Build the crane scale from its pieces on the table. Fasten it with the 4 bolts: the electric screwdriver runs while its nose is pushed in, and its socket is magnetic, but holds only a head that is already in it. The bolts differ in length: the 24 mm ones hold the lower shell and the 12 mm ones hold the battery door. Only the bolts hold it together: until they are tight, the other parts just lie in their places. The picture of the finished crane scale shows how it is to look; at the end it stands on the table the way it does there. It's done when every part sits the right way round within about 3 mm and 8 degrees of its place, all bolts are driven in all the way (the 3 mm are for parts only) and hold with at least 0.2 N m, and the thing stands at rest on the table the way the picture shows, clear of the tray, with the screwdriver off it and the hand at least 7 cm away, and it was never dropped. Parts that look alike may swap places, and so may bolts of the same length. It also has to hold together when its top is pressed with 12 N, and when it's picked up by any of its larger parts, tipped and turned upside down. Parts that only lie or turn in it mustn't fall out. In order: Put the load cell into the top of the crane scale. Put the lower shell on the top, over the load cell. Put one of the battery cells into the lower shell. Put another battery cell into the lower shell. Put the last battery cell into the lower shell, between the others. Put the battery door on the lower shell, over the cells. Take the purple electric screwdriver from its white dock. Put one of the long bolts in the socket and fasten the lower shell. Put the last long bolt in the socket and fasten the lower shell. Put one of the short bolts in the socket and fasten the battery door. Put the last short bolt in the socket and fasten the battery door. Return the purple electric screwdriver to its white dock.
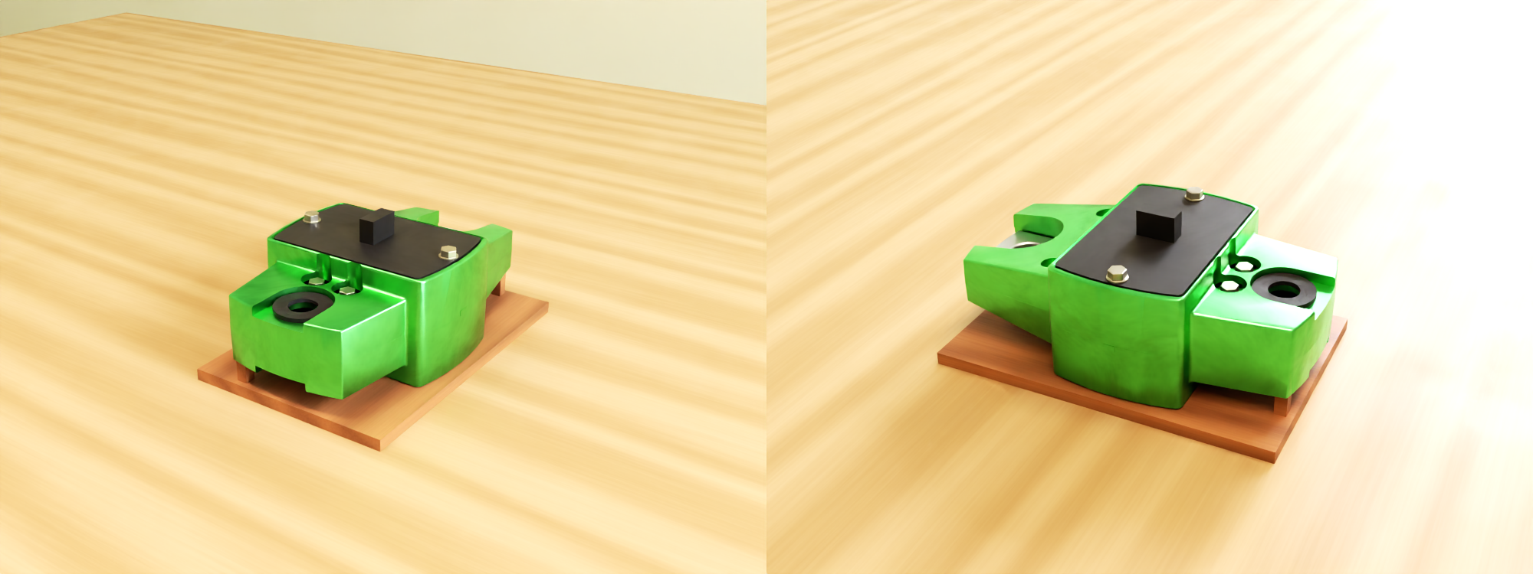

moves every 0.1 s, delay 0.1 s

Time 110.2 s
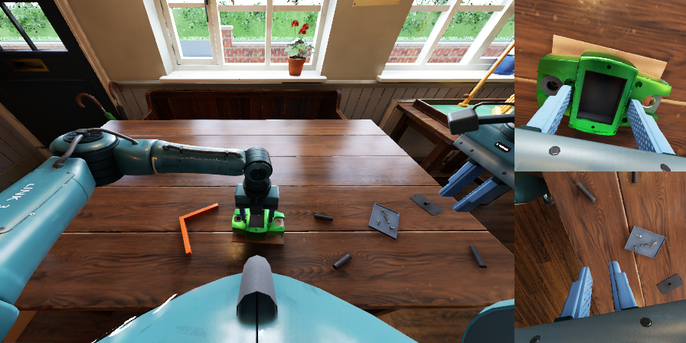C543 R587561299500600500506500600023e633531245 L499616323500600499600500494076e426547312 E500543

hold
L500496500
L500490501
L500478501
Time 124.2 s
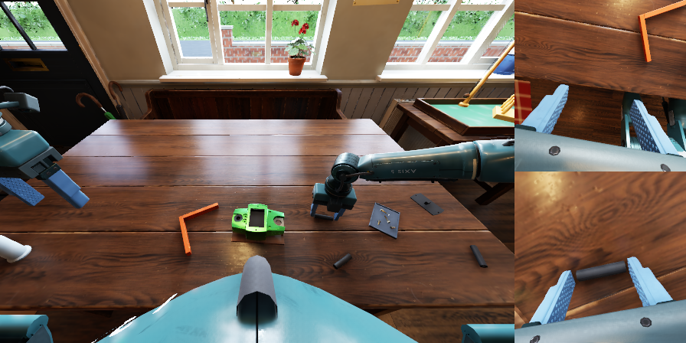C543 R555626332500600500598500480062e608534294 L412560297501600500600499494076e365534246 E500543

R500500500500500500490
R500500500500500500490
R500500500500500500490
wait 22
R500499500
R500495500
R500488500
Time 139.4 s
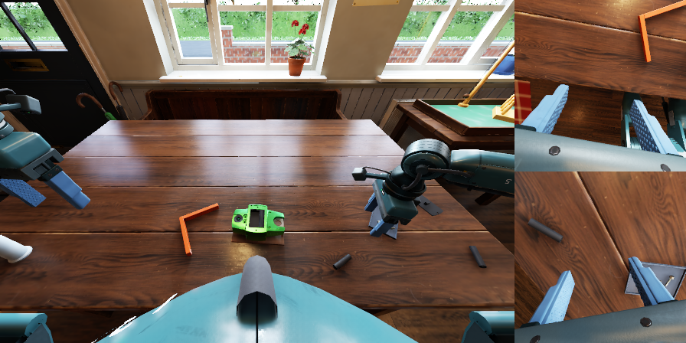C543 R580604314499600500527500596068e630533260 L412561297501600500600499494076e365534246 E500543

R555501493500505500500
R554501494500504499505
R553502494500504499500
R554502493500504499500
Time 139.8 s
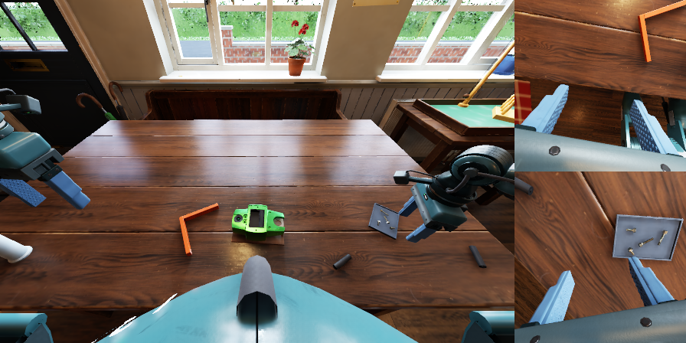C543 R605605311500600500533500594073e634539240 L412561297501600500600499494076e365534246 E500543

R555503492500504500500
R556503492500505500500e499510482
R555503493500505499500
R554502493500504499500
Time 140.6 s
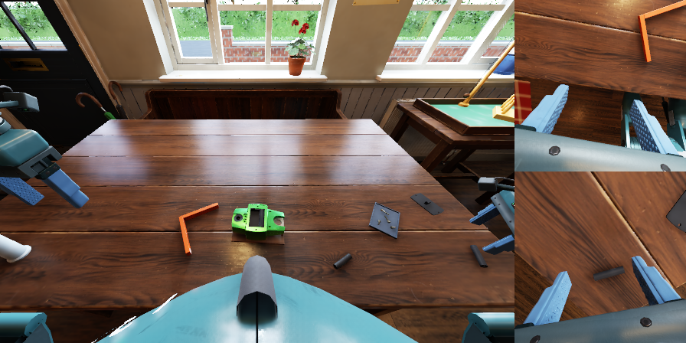C543 R650607305499600500544500590076e634541232 L412560297501600500600499494076e365534246 E500543

R519515499
R507513500
R501508500
hold
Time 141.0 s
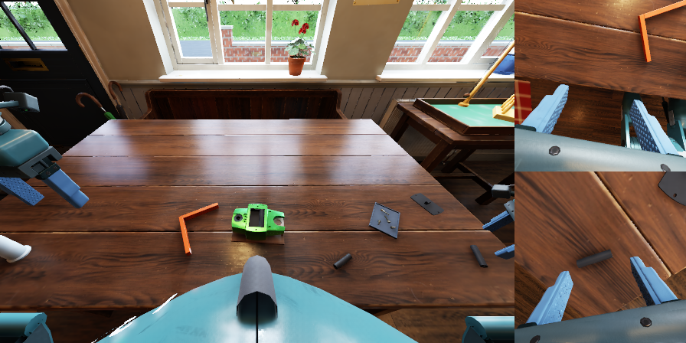C543 R657612304500600500546500589072e634541235 L412560297501600500600499494076e365534246 E500543

hold
R500500500
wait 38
R500500500500501500500
R500500500500504500500
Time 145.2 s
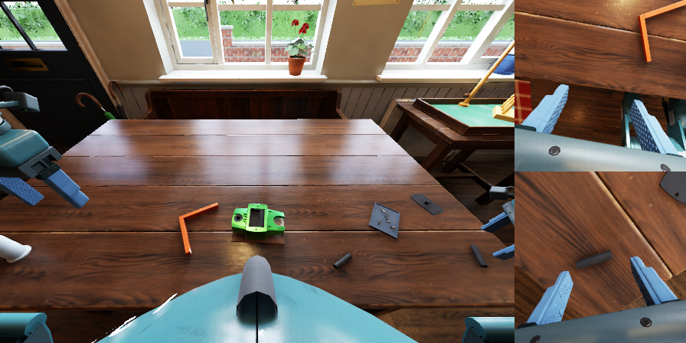C543 R657613304500600500546500589072e634541234 L412560297501600500600499494076e365534246 E500543

R500500500500509500500
R500499499500518500500
R499499498500527500500
R499498497500535500500
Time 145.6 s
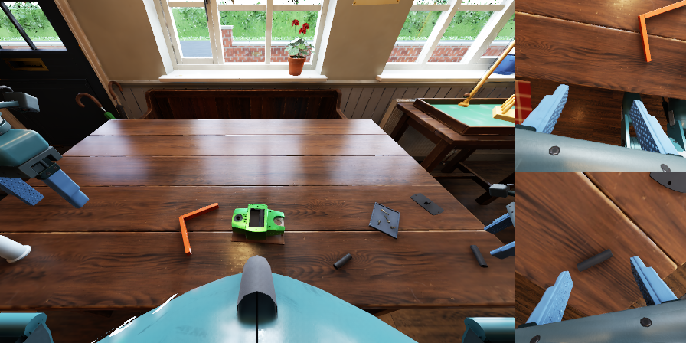C543 R657612304500600500566500575072e634541234 L412560297501600500600499494076e365534246 E500543

R500497497500540500500
R500497497500542500500
R499498497500543500500
R499497497500543500500
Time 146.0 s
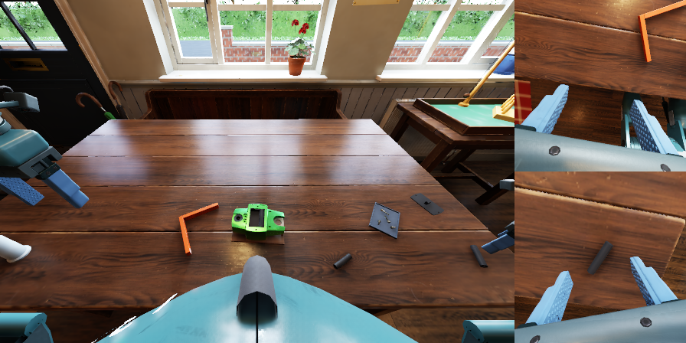C543 R657612303500600500594500533072e634541233 L412560297501600500600499494076e365534246 E500543

R500497497500543501500
R500497497500543500500e500504496
R499497498500543500500
R499497497500543500500
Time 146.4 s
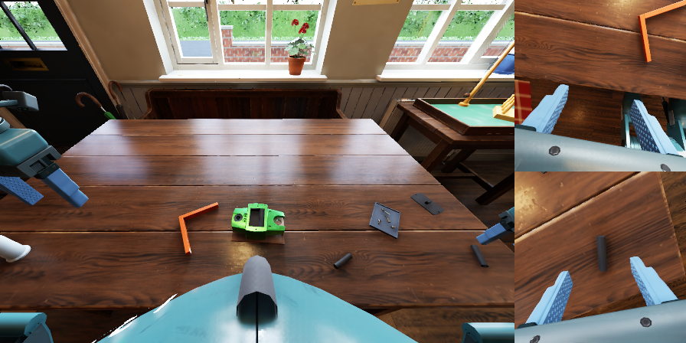C543 R657609301500600500596500471072e634540232 L412559297501600500600499494076e365533246 E500543

R499497497500543500500
R499497496500543500500
R499497497500543500500
R500497496500544500500e499503496
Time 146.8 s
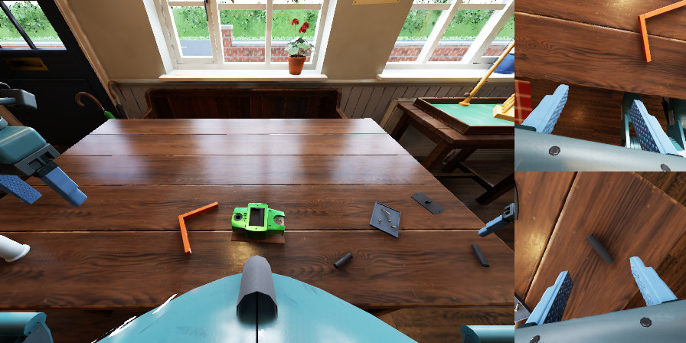C543 R656608300500600500555500417072e634540229 L412559297501600500600499494076e365533247 E500543

R500498497500543500500 Le500497498
R500499497500543500500e499503497
R499501497500542500500
R500504497500539500500
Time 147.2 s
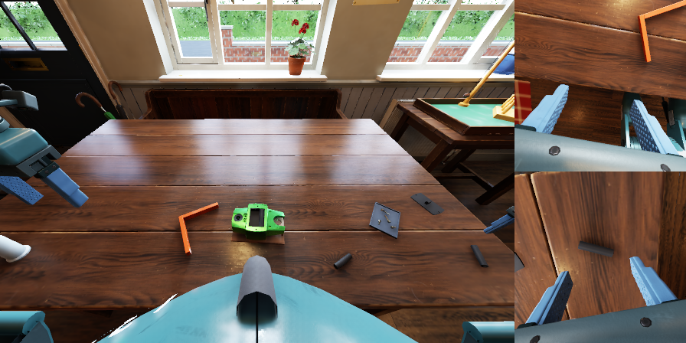C543 R656608299500600500505500400072e633541228 L412559297501600500600499494076e365533246 E500543

R500507498500532500500
R500511499500521500500
R499512500500511500500
R499508500500504500500
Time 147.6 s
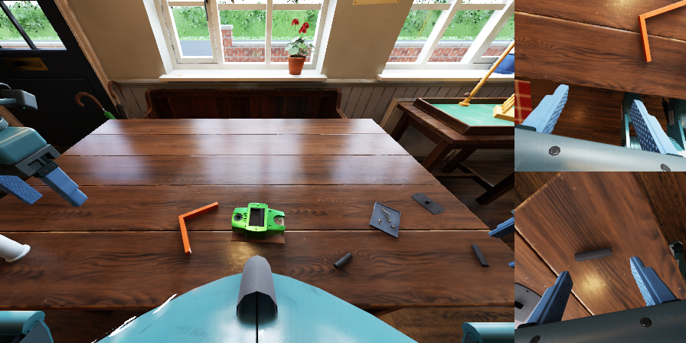C543 R656611298500600500465500406072e633541228 L412559297501600500600499494076e365533247 E500543

R500503500
hold
hold
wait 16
R500502501
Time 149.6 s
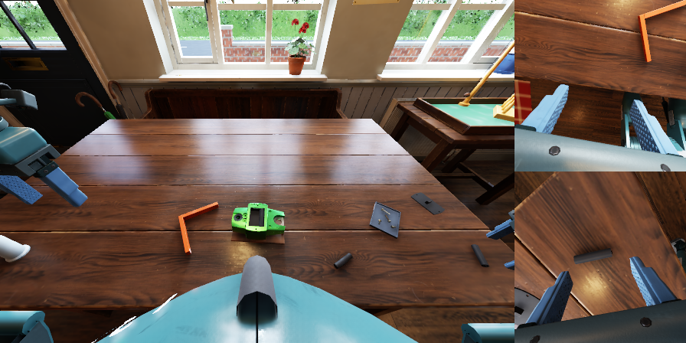C543 R656612298500600500464500407072e633541228 L412559297501600500600499494076e365533247 E500543

R501506502
R503513504
R504520507
R503522507
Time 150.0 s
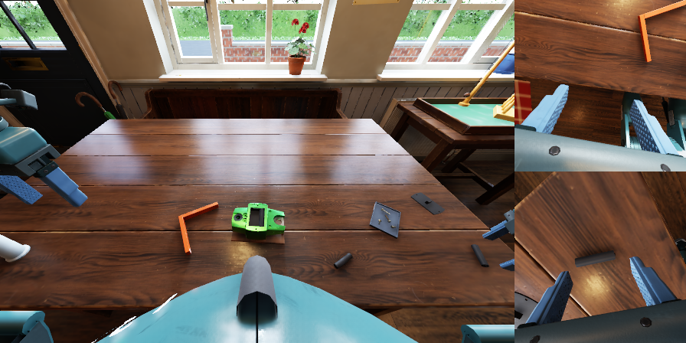C543 R657617300500600500464500407072e634540232 L412559297501600500600499494076e365533247 E500543

R502520504
R501515501
R500512500
R500508500
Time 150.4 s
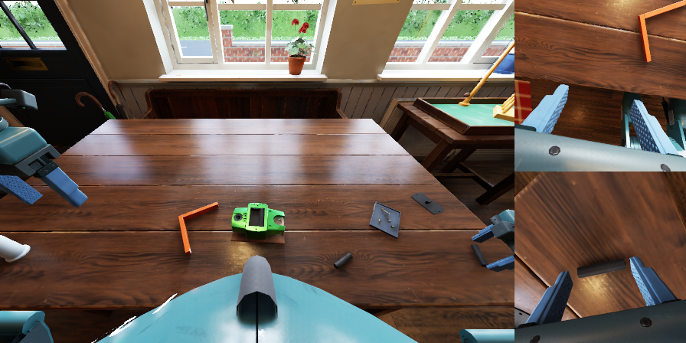C543 R657624301500600500464500407072e634540236 L412559297501600500600499494076e365533247 E500543

hold
R500500500
R500500500500500500460
R500500500500500500460
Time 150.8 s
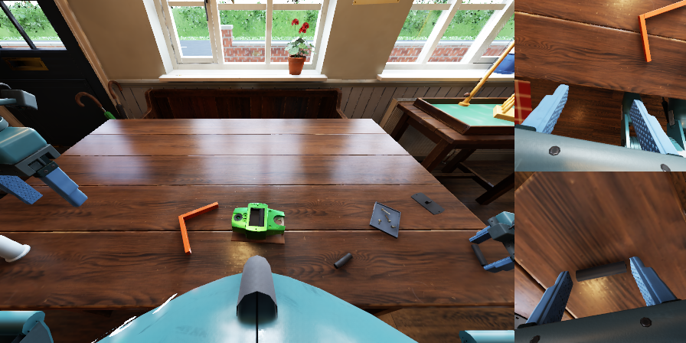C543 R658625301500600500464500407069e634540236 L412559297501600500600499494076e365533247 E500543

R500500500500500500460
R500500500500500500460
R500500500500500500490
R500500500500500500490
R500500500500500500490
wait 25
R500496500
R500491500
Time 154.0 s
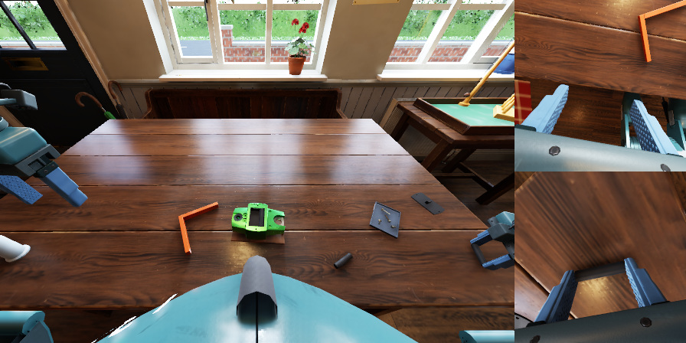C543 R658625301500600500464500407060e634540236 L412559297501600500600499494076e365533247 E500543

R499480500
R496469501500499500500
R487462502500493500500
R474464503500484500500
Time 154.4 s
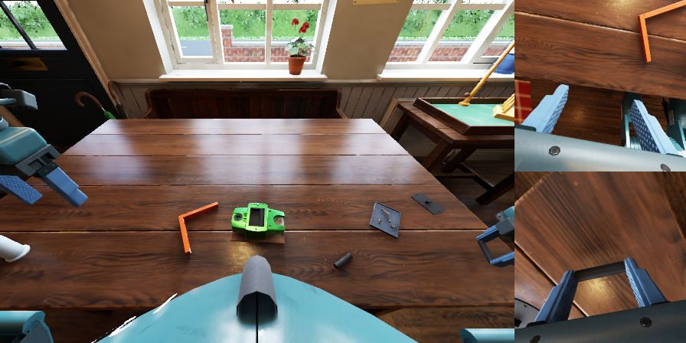C543 R656615301500600500465500406060e634540231 L412559297501600500600499494076e365533247 E500543

R461474505500476500500
R452486507499471500500
R447494507499467501500
R446498507500467501500
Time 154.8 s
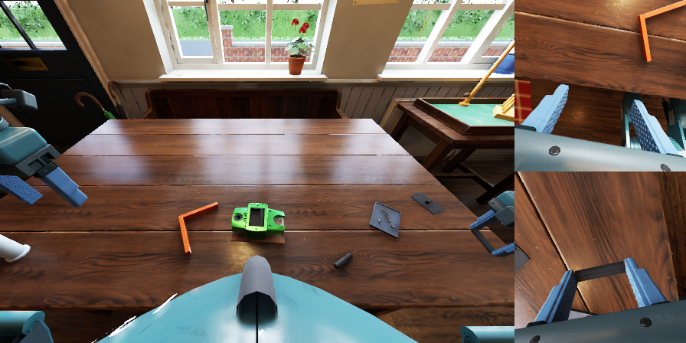C543 R642606303501600500495500400060e634540229 L412559297501600500600499494076e365533247 E500543

R446498508500467501500
R446498509500467501500
R446498509500467501500
R446499508500467500500
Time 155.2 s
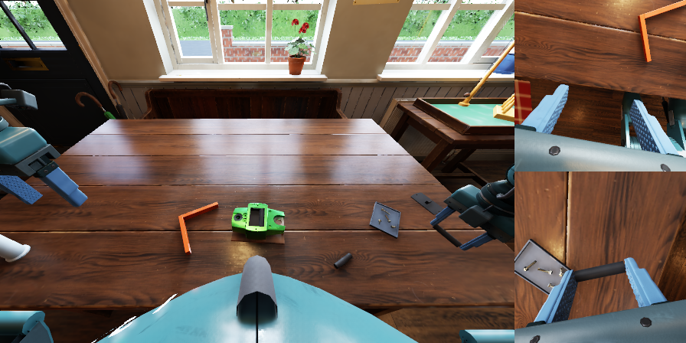C543 R617605306500600500547500412060e634539235 L412559297501600500600499494076e365533247 E500543

R446498507500467500500
R445497507500467500500
R445498508500467501500e496496537
R445499509499467501500
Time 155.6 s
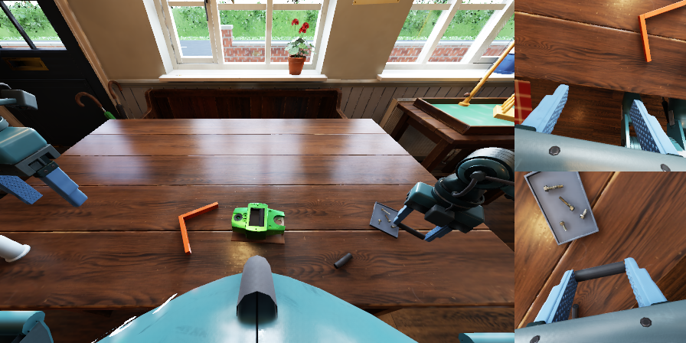C543 R598604309501600500579500438060e634539244 L412559297501600500600499494076e365533247 E500543

R445500508500467500500e490494546
R444500507500467500500 Le500504501
R446498507500467501500e483493547
R447498507500467501500 Le500504501
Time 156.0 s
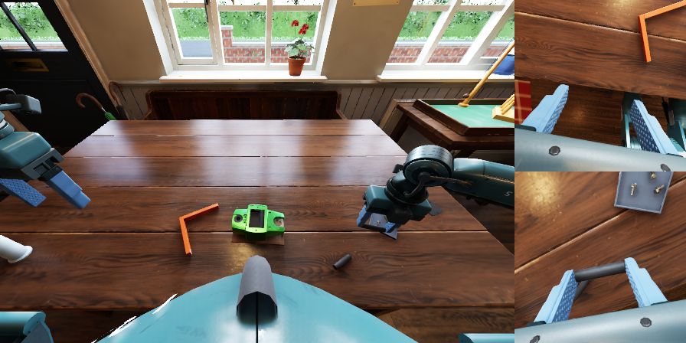C543 R572604312501600500599499487060e628538267 L412560297501600500600499494076e365533246 E500543

R447496508501467501500e474489548
R446499507500468500500 Le500506501
R445496509500467500500e463491548
R444500508499467500500
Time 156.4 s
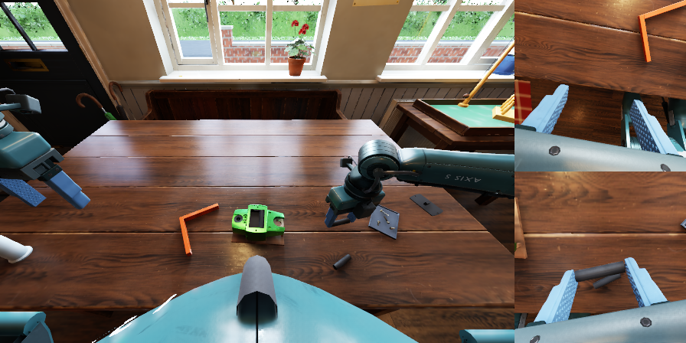C543 R549604316500600500594500534060e615536288 L412560297501600500600499494076e365534247 E500543

R445497510500467501500
R445498508500467501500
R446498507500467501500
R446498508500467500500
